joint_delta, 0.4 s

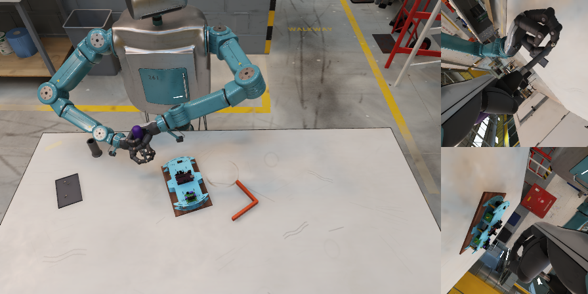R joints 46 52 -76 111 -4 9 -30, 467 -55 139, 85 49 -19, -50 86 0, 0, tips 18 41 106, 20 53 107, 7 45 63. L joints 102 25 -114 111 -30 -21 30, 516 -90 276, 86 -48 -16, 50 85 15, 0, tips 36 -65 102, 20 -35 71, 6 -34 70. Torso joints 294. Base. Camera 1229 234 1148, -64 0 -77, 1 100 -1

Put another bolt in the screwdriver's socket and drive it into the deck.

R509501494492481517521500t501505498i501495497m500500500 L501504506496496527504500t497494496i502489483m500491485
